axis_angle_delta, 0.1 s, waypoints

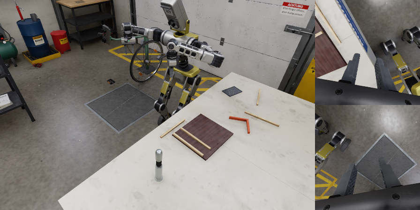R 338 -282 304, 0 0 -100, 79 -62 0, 44. L 393 206 311, 0 2 -100, -69 -73 -1, 30. Base. Camera 1339 934 1011, -58 -52 -63, -67 74 0

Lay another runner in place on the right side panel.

right position: 0.7 0.5 0.0; rotation: -0.05 0.01 -1.00 2.2
left position: -0.4 0.8 0.0; rotation: -0.04 0.05 -1.00 2.2
base: 0.0 0.0 1.9
